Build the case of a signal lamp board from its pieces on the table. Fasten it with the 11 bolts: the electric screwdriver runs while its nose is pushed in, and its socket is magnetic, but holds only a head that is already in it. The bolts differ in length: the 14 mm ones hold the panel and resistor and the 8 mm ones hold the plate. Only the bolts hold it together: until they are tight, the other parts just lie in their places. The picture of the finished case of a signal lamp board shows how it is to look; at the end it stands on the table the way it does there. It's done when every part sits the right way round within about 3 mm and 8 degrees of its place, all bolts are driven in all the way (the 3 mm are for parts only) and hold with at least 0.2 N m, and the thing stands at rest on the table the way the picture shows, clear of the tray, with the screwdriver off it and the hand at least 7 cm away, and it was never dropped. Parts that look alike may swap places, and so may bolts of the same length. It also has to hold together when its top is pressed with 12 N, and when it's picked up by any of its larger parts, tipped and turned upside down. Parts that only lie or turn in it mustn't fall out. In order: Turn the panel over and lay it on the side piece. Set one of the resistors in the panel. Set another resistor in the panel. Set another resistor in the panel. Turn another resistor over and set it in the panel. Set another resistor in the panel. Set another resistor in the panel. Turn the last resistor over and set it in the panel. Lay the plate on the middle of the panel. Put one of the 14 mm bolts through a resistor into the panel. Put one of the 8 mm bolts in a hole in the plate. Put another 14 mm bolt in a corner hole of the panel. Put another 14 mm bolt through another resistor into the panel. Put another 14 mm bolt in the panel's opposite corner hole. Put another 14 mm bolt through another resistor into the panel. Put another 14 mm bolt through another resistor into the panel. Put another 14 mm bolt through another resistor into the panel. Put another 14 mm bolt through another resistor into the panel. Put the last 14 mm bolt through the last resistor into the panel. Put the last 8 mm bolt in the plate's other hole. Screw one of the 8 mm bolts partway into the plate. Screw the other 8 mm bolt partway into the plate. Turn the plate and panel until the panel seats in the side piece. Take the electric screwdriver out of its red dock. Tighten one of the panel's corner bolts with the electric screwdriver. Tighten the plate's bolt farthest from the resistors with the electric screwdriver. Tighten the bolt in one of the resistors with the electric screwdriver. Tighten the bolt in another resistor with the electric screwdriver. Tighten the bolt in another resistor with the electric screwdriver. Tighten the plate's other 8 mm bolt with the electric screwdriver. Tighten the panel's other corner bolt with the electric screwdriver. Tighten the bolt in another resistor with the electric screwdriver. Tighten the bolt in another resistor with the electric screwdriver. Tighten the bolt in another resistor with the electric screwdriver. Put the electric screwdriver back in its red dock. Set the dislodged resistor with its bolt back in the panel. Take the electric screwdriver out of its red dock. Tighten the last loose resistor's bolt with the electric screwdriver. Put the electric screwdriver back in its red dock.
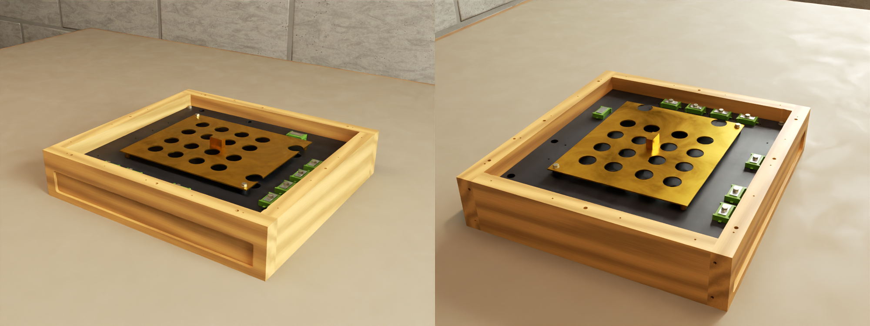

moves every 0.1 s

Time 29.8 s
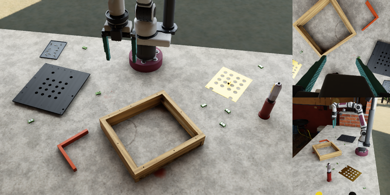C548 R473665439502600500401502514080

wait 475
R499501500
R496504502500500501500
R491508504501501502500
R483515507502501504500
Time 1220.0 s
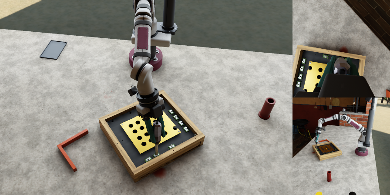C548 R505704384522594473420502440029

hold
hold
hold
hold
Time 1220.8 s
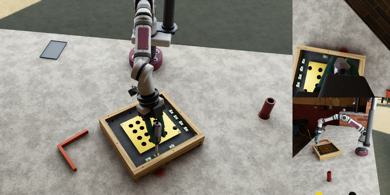C548 R505704384521594473420501440029

R500504500
hold
hold
R501504500
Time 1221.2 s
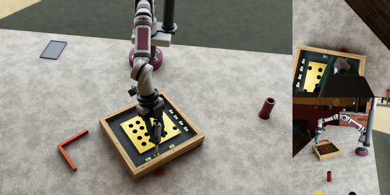C548 R505704384521594473420502440029

hold
hold
hold
hold
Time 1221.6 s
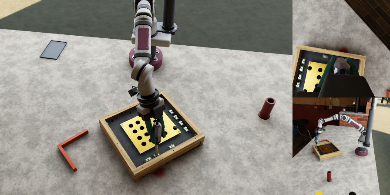C548 R505705384521594473420501440029

R500504500
hold
hold
hold
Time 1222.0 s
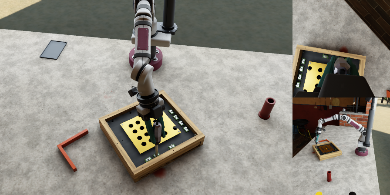C548 R505705384521594473420501440029

hold
hold
R500504501
hold
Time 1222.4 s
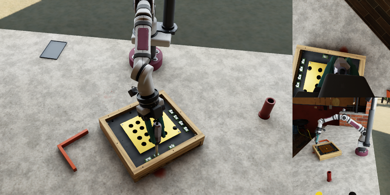C548 R505705384521594473420501440029

hold
hold
hold
hold
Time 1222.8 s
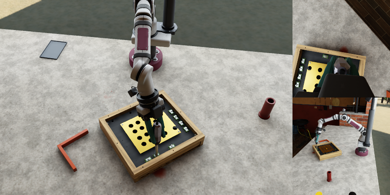C548 R505705384522594473420501440029

hold
R500502500
R500500500
R500500500
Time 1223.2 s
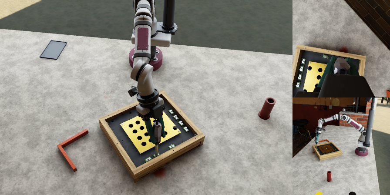C548 R505704384522594473420501440029

R500500500
hold
hold
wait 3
R500501500
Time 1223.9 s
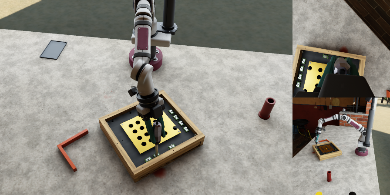C548 R505704384522594473420502440029

hold
hold
hold
hold
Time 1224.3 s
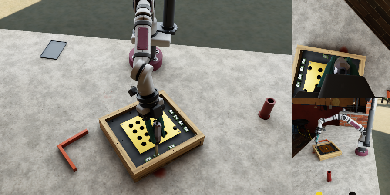C548 R505704384522594473420502440029

hold
hold
hold
hold
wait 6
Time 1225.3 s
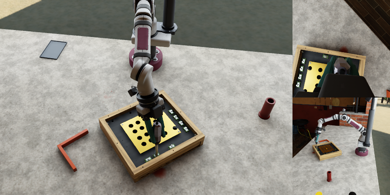C548 R505704384522594473420502440029

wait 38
R500500500
R500498500
R500496500
R500494500
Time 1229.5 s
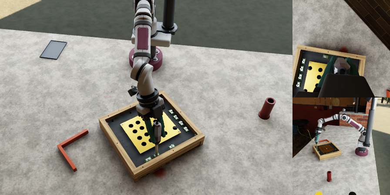C548 R505704384522594474420502440029

R501491500
R502489501
R509491506
R519496512
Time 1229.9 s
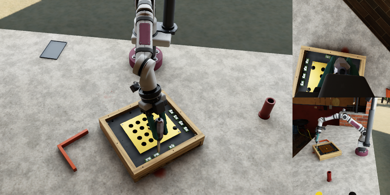C548 R508700386522594473420501440029

R525499516
R526498517
R521500515
R515502512
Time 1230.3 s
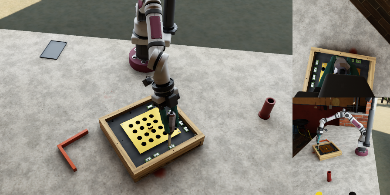C548 R517700392521594473420501441029

R508503508
R503503503
hold
R500502500
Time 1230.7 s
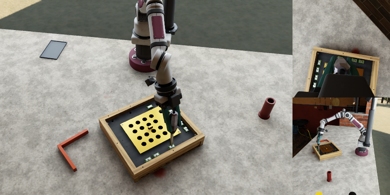C548 R519702394522594474420502440029

R500502500
R501501500
R501501500
R501501500
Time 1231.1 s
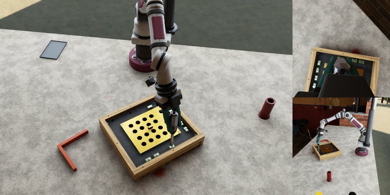C548 R519702394521594473420502440029

R501502500
R501503500
R501504500
R501504500
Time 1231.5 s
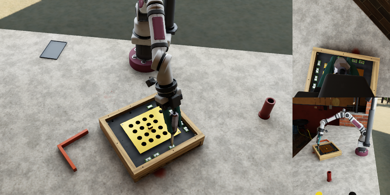C548 R520703394521594473420501440029

R501504500
hold
hold
hold
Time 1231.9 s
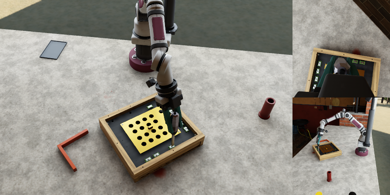C548 R520703393523594473420502440029

R499503500
hold
hold
hold
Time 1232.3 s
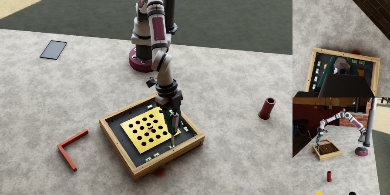C548 R520703393522594473420501440029

R500501500
R500499500
hold
hold
